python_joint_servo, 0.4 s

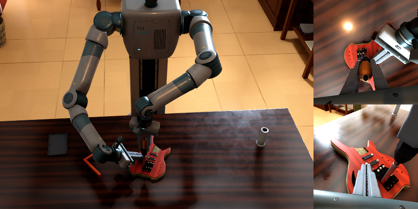R joints 50 25 -55 64 -74 85 -92, 605 -72 41, -35 73 -59, 90 44 0, 2. L joints 98 2 -112 73 -76 72 48, 656 -68 175, 0 -1 -100, -33 -94 0, 27. Torso joints 727. Base. Camera 1805 -134 1547, -72 7 -69, 8 100 3
right.servo_j([0.866, 0.440, -0.958, 1.118, -1.296, 1.492, -1.597])
right.gripper.move(0.002)
left.servo_j([1.715, 0.028, -1.951, 1.274, -1.320, 1.255, 0.838])
left.gripper.move(0.027)
torso.move(0.727)
base.move(0.000, 0.000, 0.000)

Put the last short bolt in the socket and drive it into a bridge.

right.servo_j([0.866, 0.440, -0.960, 1.117, -1.299, 1.490, -1.597])
right.gripper.move(0.000)
left.servo_j([1.713, 0.029, -1.950, 1.271, -1.318, 1.255, 0.834])
left.gripper.move(0.000)
